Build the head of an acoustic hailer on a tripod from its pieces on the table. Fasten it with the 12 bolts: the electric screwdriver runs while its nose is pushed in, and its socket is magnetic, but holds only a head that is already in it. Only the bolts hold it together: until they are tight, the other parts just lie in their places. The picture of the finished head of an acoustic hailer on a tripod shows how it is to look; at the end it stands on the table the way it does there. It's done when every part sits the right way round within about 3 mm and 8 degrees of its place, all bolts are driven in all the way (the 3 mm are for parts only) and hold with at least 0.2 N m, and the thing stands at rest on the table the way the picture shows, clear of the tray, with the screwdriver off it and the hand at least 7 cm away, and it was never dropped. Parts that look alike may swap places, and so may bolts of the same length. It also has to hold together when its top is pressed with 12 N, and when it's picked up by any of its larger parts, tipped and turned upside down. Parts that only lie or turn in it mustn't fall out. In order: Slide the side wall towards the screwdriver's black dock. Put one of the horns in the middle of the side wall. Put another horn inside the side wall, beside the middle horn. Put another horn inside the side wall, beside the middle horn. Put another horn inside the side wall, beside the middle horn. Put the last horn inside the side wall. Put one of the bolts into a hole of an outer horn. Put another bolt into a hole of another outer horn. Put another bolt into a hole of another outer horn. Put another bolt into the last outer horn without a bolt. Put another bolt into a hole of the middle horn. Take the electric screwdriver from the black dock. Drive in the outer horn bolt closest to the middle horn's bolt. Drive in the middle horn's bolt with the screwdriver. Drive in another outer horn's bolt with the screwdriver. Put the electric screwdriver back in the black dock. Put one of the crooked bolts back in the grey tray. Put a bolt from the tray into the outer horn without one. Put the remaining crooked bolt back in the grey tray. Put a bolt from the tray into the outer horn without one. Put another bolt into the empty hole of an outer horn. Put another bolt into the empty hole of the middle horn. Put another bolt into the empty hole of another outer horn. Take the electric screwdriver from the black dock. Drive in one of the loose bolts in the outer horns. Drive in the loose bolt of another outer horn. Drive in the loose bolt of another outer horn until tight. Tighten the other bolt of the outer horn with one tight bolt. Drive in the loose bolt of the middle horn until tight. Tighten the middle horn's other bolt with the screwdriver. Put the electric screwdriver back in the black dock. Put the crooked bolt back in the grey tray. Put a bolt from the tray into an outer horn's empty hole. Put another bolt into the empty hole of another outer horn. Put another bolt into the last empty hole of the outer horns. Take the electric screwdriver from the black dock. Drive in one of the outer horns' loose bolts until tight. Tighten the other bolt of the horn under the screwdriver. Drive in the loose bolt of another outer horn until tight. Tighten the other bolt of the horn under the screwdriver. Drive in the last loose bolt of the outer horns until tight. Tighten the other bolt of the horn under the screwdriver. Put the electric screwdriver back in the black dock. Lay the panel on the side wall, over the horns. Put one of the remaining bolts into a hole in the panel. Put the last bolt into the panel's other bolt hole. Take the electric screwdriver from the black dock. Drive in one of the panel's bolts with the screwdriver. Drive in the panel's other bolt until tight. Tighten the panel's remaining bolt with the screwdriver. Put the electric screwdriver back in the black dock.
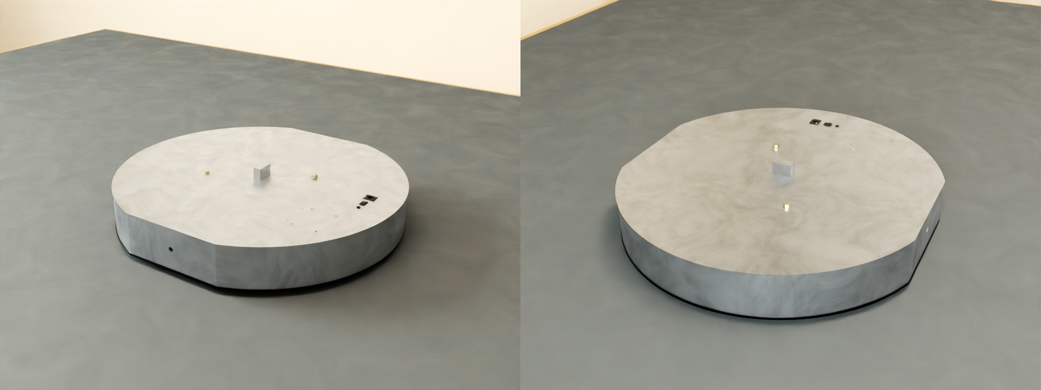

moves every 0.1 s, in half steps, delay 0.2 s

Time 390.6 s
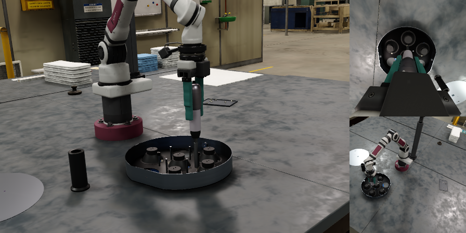C516 R507569499499600498437498422035

hold
hold
R500502500
R500504500
R500504500
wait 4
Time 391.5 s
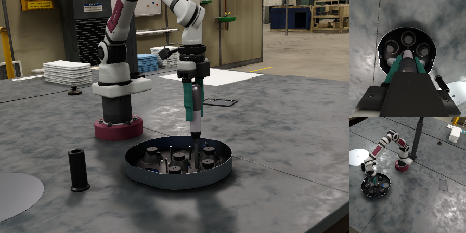C516 R508570499500600498437498422035

hold
R496502496
R494502496
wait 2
R498502498
hold
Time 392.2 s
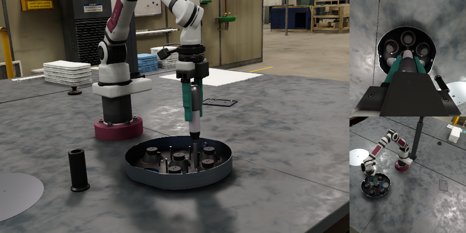C516 R507570498500600498437499422035

hold
R498502498
R496502496
hold
R496502496
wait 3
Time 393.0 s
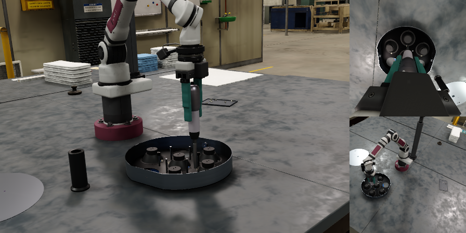C516 R506570498500600498437499422035

hold
R500500500
R502496502
hold
hold
hold
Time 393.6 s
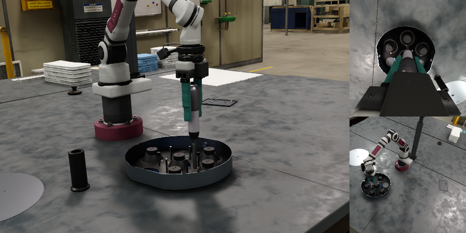C516 R507570498499600498437498422035

hold
hold
hold
hold
hold
